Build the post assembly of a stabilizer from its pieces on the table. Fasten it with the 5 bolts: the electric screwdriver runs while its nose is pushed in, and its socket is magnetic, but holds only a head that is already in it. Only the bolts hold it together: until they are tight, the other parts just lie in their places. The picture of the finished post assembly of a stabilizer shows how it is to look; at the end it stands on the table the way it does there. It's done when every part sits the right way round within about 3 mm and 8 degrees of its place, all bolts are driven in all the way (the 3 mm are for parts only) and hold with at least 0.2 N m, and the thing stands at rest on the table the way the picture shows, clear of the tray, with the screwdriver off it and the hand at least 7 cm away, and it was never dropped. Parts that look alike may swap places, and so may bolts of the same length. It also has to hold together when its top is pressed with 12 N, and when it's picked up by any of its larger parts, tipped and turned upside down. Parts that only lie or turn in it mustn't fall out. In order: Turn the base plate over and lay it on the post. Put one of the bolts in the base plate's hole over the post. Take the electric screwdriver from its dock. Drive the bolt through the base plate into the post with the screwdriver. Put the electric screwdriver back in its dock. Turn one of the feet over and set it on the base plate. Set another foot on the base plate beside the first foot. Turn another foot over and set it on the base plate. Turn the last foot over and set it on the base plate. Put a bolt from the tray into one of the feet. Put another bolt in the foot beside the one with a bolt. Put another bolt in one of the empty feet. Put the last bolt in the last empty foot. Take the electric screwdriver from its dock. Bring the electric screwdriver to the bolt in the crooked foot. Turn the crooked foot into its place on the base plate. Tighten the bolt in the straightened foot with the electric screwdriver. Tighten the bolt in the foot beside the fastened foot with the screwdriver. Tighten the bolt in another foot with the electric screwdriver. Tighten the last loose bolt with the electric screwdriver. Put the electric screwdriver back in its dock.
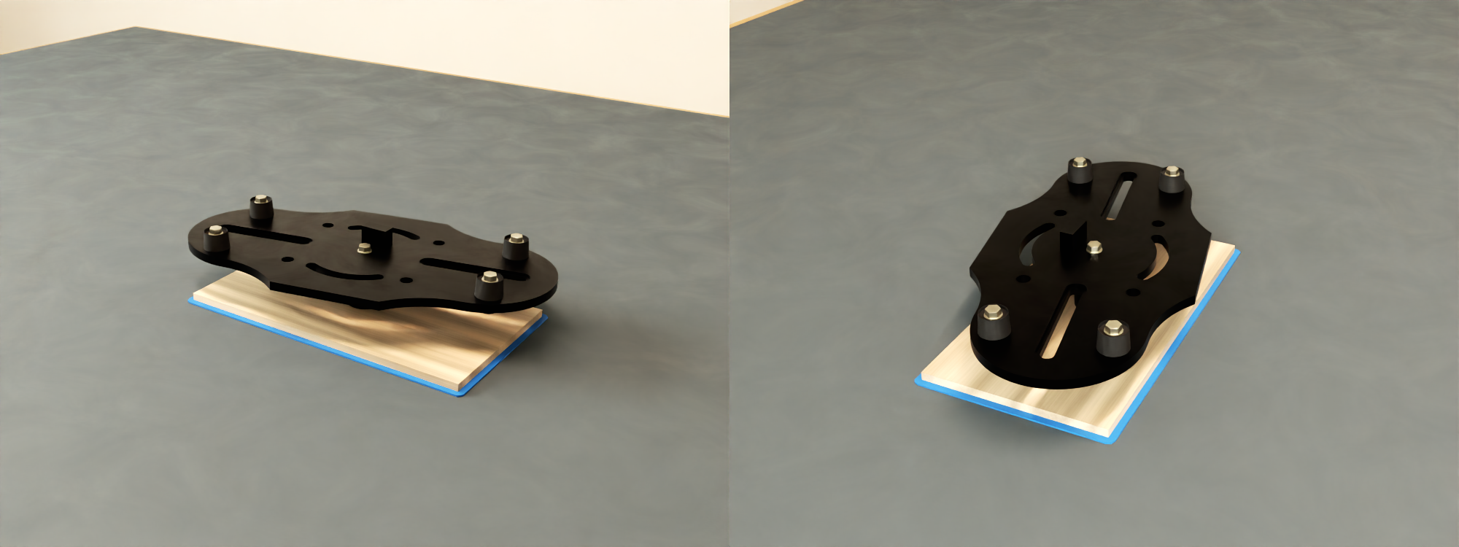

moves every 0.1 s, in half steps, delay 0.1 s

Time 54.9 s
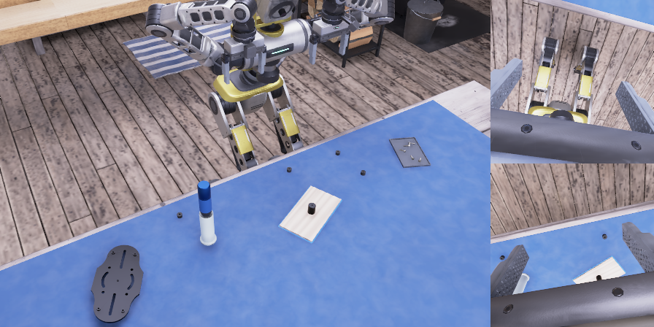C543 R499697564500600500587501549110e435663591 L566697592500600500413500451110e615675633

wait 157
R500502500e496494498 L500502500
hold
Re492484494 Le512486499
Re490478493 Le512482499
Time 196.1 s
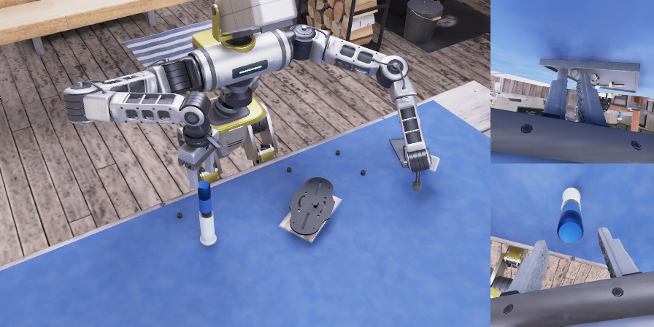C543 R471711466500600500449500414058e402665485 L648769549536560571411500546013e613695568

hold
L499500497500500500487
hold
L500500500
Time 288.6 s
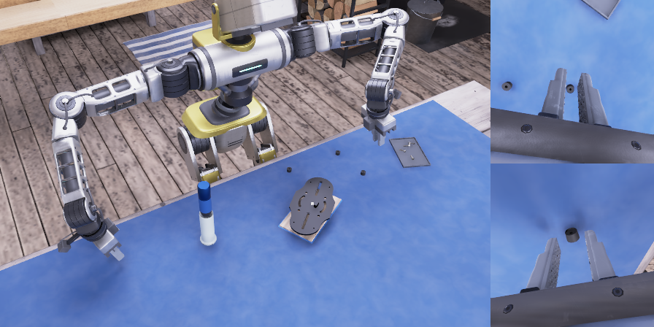C543 R410766450527593524433500574030e385685499 L607744542522597510543500410015e618673602

R500502500528500470503
R503500499519500478500
R503500499512500486494
hold
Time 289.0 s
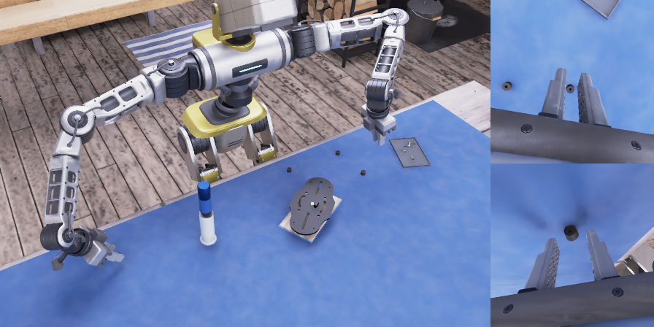C543 R411766450545579541433501574028e392688490 L607744542522597510543500410015e618673602

hold
R500500500500500500500
hold
hold
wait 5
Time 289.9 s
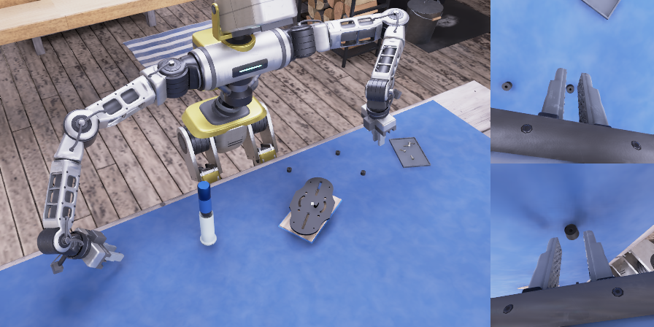C543 R411766450546579541432501574027e393688490 L607744542522597510543500410015e618673602

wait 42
R500500500500500500503
R500506500
R498514499500498500495
R498518499
R500514500500498500500
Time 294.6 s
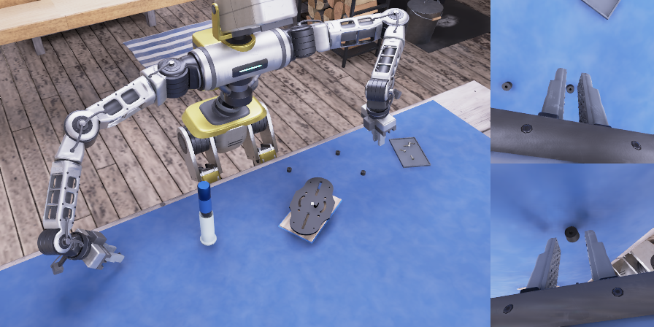C543 R410768450545579542432500573025e394689488 L607744542522597510543500410015e618673602

R500510500
R498508499
hold
R500502500
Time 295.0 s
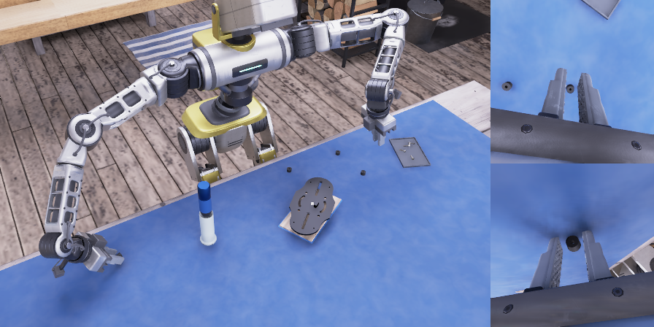C543 R410770450545579542431501573025e395690488 L607744542522597510543500410015e618673602

R500502500500500500475
hold
hold
hold
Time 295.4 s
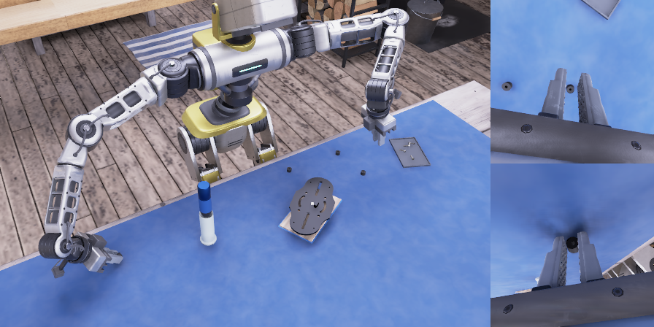C543 R410770450545579542431500573014e395690487 L607744542522597510543500410015e618673602

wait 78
R502500501
R500490500
R501476498
R512462491496498503500
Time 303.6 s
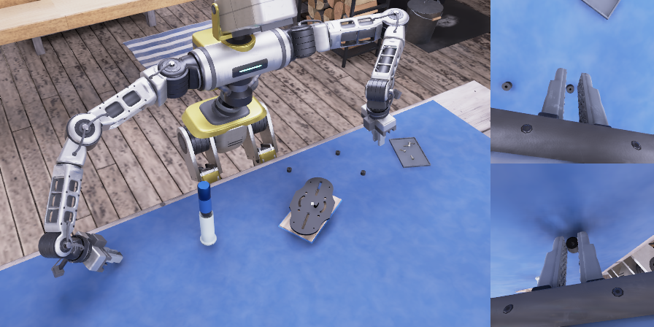C543 R410768450545579542431501573014e394689488 L607744542522597511543500410015e618673602

R527452483494496506500
R549450469490492510500e497472501
R566452458485488515500
R576454453482486515500
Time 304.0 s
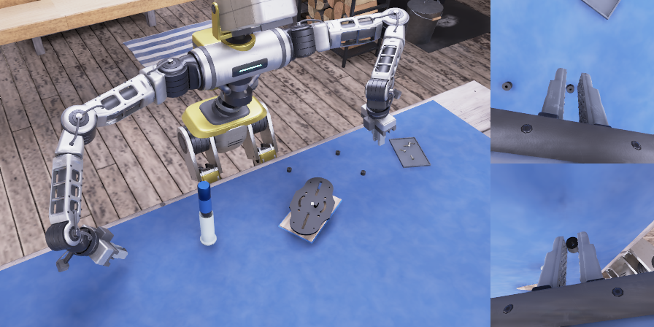C543 R422756442535586537426501568014e393684489 L607744542522597511543500410015e618673602

R577454451481486517500
R580454450480486516500
R583458452480486516500
R586464458480486516500e543472467
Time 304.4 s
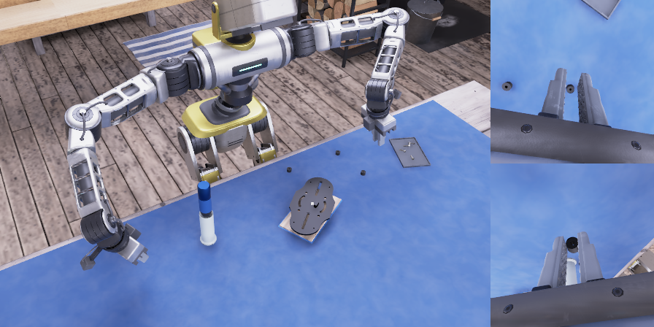C543 R437748433522593528421501561014e400680483 L607744542522597511543500410015e618673602

R590468465478484515500 Le499504502
R597470473476482514500e549472469
R602474480476482514500 Le501508503
R604474488474480513500
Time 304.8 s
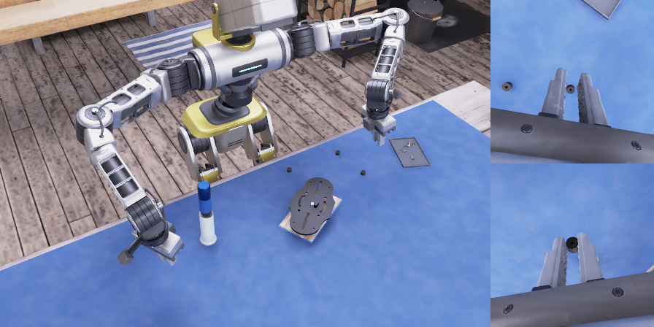C543 R460741427507599512413500549014e411674476 L607744542522597510543500410015e618673602

R599486497474480513500
R602490505474480511500
R602496514474480511500
R600500521472480510500e561476483
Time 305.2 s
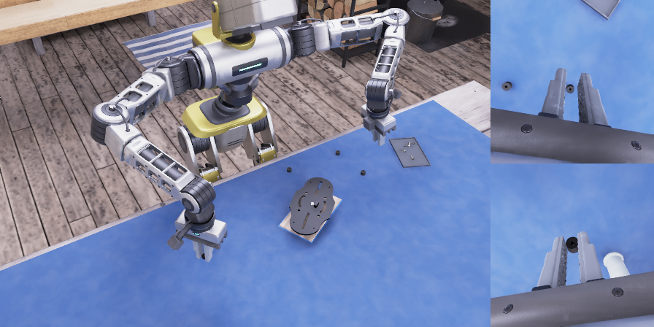C543 R479739428499600495407500537014e422670471 L607744542522597511543500410015e618673602

R599502527470480509500
R595504536470480509500
R592506544468480508500
R589510551467482507500
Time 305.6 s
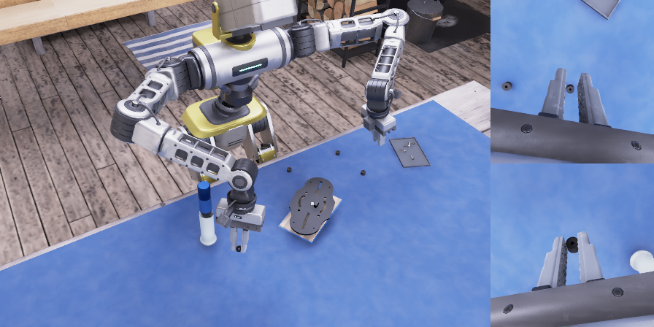C543 R499740435494596472403500522014e436666469 L607744542522597511543500410015e618673602

R587512559465482506500
R577516567463482505500e591488504
R570520572463484505500
R563522573463486505500
